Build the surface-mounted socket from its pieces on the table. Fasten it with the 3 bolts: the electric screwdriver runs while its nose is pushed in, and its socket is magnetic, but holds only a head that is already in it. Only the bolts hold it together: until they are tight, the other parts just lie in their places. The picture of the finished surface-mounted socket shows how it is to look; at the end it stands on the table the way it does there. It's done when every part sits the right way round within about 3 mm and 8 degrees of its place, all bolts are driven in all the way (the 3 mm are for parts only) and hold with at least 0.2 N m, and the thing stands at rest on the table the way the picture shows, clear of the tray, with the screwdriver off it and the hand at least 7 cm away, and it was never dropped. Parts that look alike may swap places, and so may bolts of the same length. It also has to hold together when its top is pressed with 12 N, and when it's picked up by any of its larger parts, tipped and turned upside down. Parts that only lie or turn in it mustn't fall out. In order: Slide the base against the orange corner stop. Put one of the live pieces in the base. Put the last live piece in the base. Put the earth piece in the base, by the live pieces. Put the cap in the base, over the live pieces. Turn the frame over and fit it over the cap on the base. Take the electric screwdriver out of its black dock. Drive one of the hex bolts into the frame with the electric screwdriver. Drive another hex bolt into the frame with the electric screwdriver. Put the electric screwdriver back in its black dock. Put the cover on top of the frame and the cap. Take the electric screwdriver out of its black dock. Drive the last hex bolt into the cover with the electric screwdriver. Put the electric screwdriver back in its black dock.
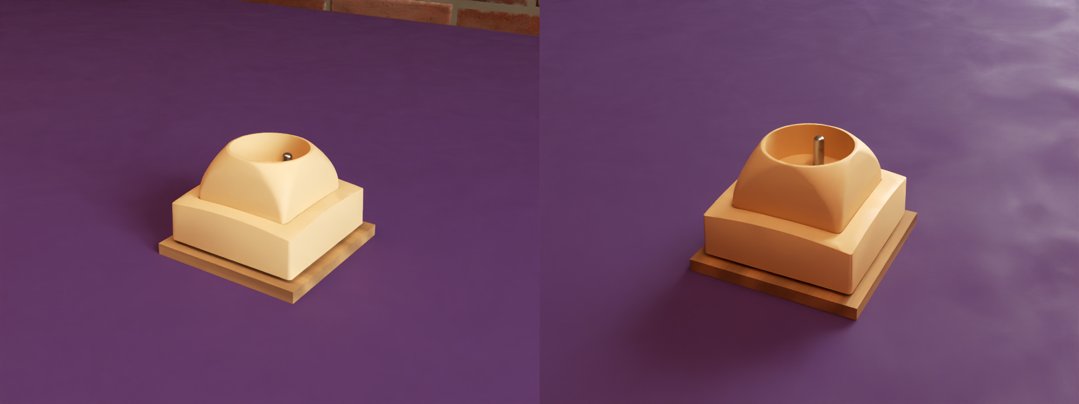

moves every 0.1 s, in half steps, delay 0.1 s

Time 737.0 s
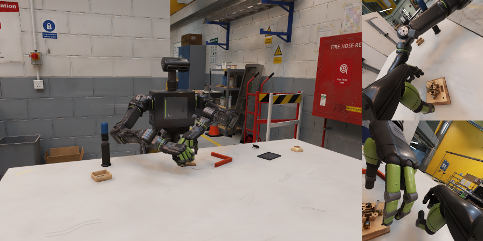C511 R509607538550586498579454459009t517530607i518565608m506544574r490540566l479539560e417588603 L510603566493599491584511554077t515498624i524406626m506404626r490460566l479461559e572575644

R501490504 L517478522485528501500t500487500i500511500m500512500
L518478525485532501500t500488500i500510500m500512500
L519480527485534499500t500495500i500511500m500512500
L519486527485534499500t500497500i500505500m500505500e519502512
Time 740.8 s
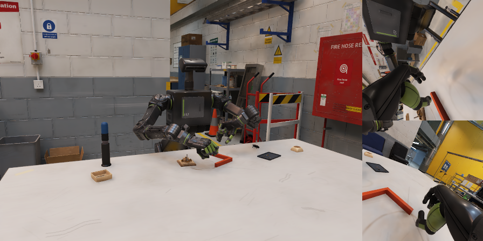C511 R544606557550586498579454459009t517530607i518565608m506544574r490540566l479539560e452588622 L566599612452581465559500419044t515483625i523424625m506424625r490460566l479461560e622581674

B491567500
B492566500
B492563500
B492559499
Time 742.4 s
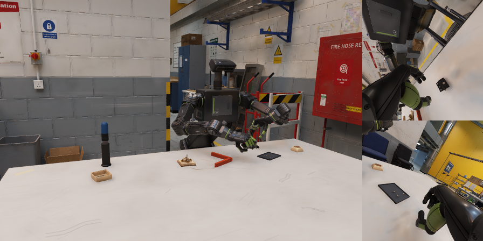C511 R591606582550587498579454459009t517530607i518565608m506544574r490540566l479539560e499588647 L613599637452581465559500419044t515483625i523424625m506424625r490460566l479461560e668581699

hold
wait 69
L501502504
L504508505
L507518508
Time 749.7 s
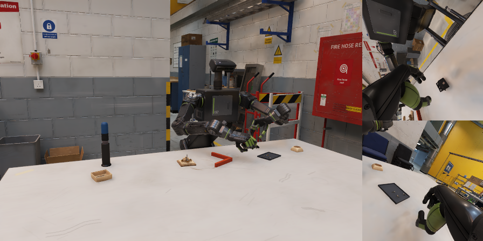C511 R591606582550586498578454459009t517530607i518565608m506544574r490540566l479539560e499588647 L613600638452581465559500419044t515483625i523424625m506424625r490460566l479461560e669582699

L512532508
L514540510
L516544509499502503500
L511540507
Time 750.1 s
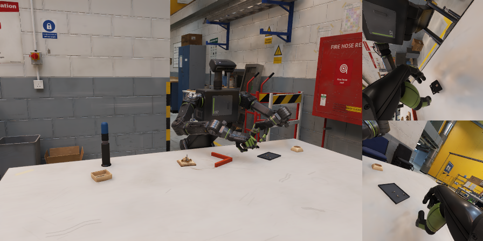C511 R591606582550587498578454459009t517530607i518565608m506544574r490540566l479539560e499588647 L615607639452580465559500419044t515483625i523424625m506424625r490460566l479461560e670586702

L503532503
L496522500
L493512498
L496504500
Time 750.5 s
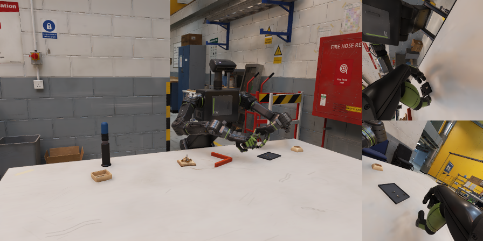C511 R591606582550587498579454459009t517530607i518565608m506544574r490540566l479539560e499588647 L616614639451580465558500419044t515483625i523424625m506424625r490460566l479461560e669589703

hold
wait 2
Li501499500
Lt500494500i501504500m500505500
hold
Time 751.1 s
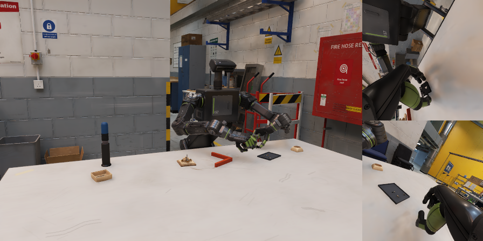C511 R591606582550587498579454459009t517530607i518565608m506544574r490540566l479539560e499588647 L615614639451580465558501418042t515482625i523424625m506425625r490460566l479461560e669589703

Li500505500m500505500
L500502500t500497500i500505500m500503500
Li500505500
Lt500498500i500502500
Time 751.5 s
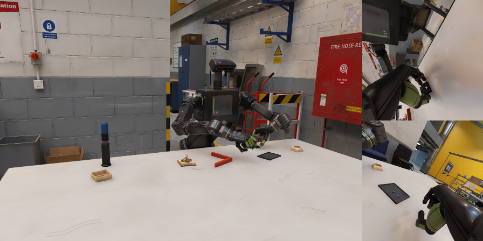C511 R591606582550587498578454459009t517530607i518565608m506544574r490540566l479539560e499588647 L615614639450580466558501418033t515476625i524426626m506430625r490460566l479461560e669589703

Lt500493498i500504499m500504499r500499498l500500498
Lt501489497i500507498m500506498r500500497
Lt501489497m500506498r500500497l501500497
Li500505499m500507498r500500497
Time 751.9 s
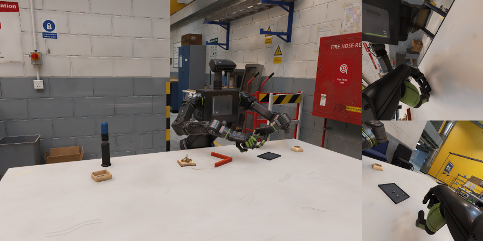C511 R591606582550586498578454459009t517530607i518565608m506544574r490540566l479539560e499588647 L615614639450580465558501418027t516472623i524429625m506431625r490460563l479461557e669589703

Lr500500497l501499497
Lt500492499r500500497
Lr500500497l500500498
Li500504500r500499497l500500498
Ll500500498
Lr500499498l500499498
Lr500499498
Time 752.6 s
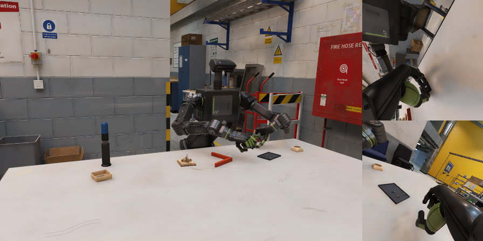C511 R591606582550587498578454459009t517530607i518565608m506544574r490540566l479539560e499588647 L615614639451580465558500418027t516472624i524429625m506431625r490459558l479460552e669589703

Lt499492498l500499499
Ll500499499
Lr499499499
Ll500499499
hold
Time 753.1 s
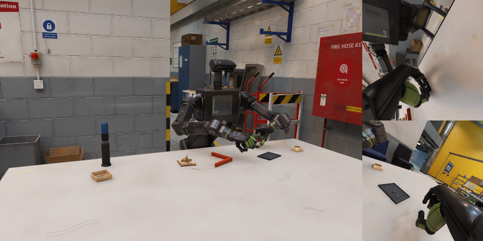C511 R591606582550587498578454459009t517530607i518565608m506544574r490540566l479539560e499588647 L615614639451580465558501419027t515472624i524429625m506431625r490457556l478458551e669589703

Lr500499499
hold
L501500502
R497496503499504498500 L501496502
R494494507499510498500 L501490502i500503500
R485492512499518496500 L497478499502498499500
R480488516496524495500 L497470497504494499500
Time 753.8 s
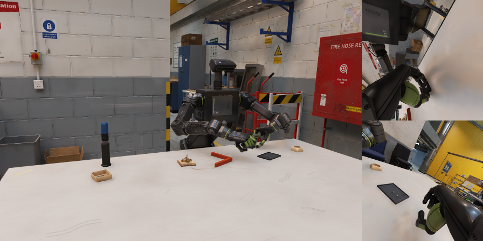C511 R590605582551586495576453455009t517530607i518565608m506544574r490540566l479539560e495589649 L615613639451580465558501419027t515473624i524430625m506432625r490457556l478458551e669588702

R473488519495528493500 L491470493506488498500
R473486521497530493500 L485474488509482497500
R474488522497532493500 L479478484513476495500
R476486522497532491500 L475484479515470494500
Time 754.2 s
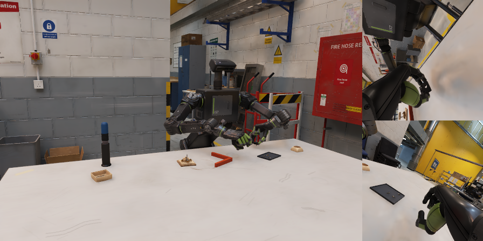C511 R584603586552583482562448442009t517530607i518565608m506544574r490540566l479539560e483589654 L613607636456583465566504425027t515473624i524430625m506432625r490457556l478458551e668586700

R474486522497532491500 L475486479517468494500t501491497e490484485
R473486521497532491500 L475482479517470494500
R473484519495534491500 L475480479515470494500
R475486518495534493500 L476484477515468494500t500491498
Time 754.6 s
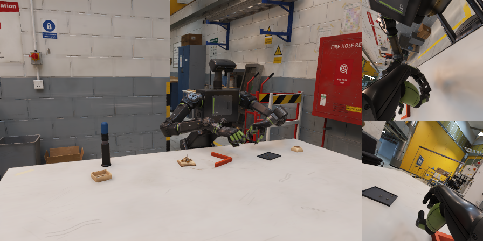C511 R578600589552579467543442430009t517530607i518565608m506544574r490540566l479539560e480598662 L608604631468589468582509443027t516473624i524430625m506432625r490457556l478458551e665582696

R476488515497532493500 L477484479515470494500
R478490515498528494500 L475484479517470494500
R483492513499522496500 L475482477517470494500
R491492510497514497500 L476484477515468494500
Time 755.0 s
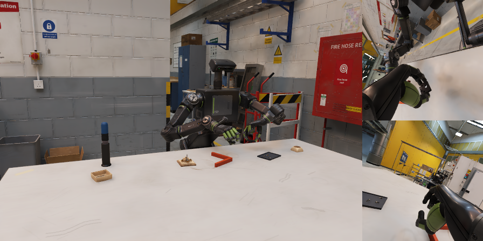C511 R573598592547575454524439424009t517530607i518565608m506544574r490540566l479539560e482606667 L603601626480594473593510465027t516473624i524430625m506432625r490457556l478458551e661578692

R496494506497508499500 L476482477515468494500
L476482477515470494500
L476482477515470494500
L477486479517470494500
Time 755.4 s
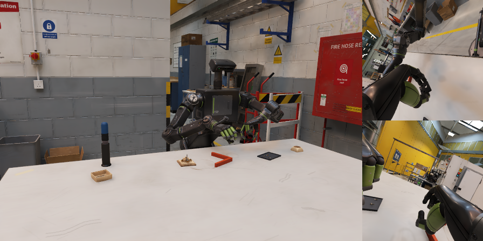C511 R572597593545574451519438424009t517530607i518565608m506544574r490540566l479539560e483608668 L598598621489598481599509489027t516473624i524430625m506432625r490457556l478458551e656574688

L476484477517470494500e473468480
Re496494495 L476484477515470494500
L478484480515470494500m500507497
L479486484513472495500
